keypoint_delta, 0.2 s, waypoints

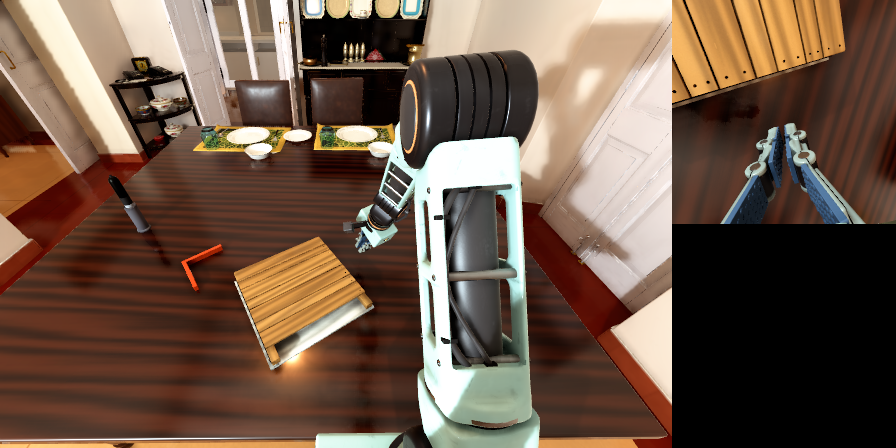R 82 597 583, -16 91 38, -49 -41 77, 6. Base. Camera 689, 0 66 76, 100 0 0

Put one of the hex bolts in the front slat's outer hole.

R442495522525500503523508493 B500500500
